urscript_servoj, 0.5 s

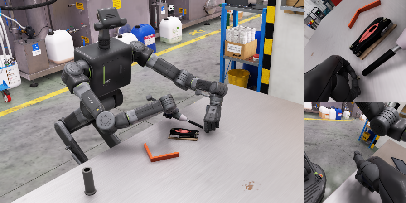R joints 65 7 -57 79 94 -90 -44, 401 82 12, -33 0 -95, -36 92 13, 0, tips 55 100 78, 21 41 78, 5 39 78, -11 37 77, -29 50 79. L joints 69 20 -38 57 72 -79 -53, 646 146 -3, 0 0 -100, -33 94 0, 0, tips 17 -40 105, 19 -54 107, 7 -45 63, -10 -43 56, -22 -41 51. Torso joints 179. Base. Camera 1614 -1186 973, -64 63 -44, 72 70 -5
servoj([1.1349, 0.1185, -1.0024, 1.3707, 1.6424, -1.5651, -0.7754]) # right
rq_move(255) # right
set_thumb([0.055, 0.100, 0.078]) # right
set_index([0.021, 0.041, 0.078]) # right
set_middle([0.005, 0.039, 0.078]) # right
set_ring([-0.011, 0.037, 0.077]) # right
set_little([-0.029, 0.050, 0.079]) # right
servoj([1.2035, 0.3542, -0.6629, 0.9954, 1.2640, -1.3870, -0.9183]) # left
rq_move(255) # left
set_thumb([0.017, -0.040, 0.105]) # left
set_index([0.019, -0.054, 0.107]) # left
set_middle([0.007, -0.045, 0.063]) # left
set_ring([-0.010, -0.043, 0.056]) # left
set_little([-0.022, -0.041, 0.051]) # left
set_torso([0.179])
set_base([0.000, 0.000, 0.0000])

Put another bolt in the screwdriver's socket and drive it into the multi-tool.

servoj([1.1253, 0.1256, -1.0059, 1.3858, 1.6278, -1.5517, -0.7818]) # right
set_index([0.021, 0.042, 0.076]) # right
set_middle([0.005, 0.041, 0.074]) # right
set_ring([-0.011, 0.038, 0.073]) # right
servoj([1.2006, 0.3546, -0.6636, 0.9949, 1.2635, -1.3858, -0.9202]) # left
rq_move(254) # left
set_thumb([0.018, -0.044, 0.103]) # left
set_index([0.020, -0.048, 0.104]) # left
set_middle([0.007, -0.044, 0.063]) # left
set_little([-0.021, -0.041, 0.051]) # left
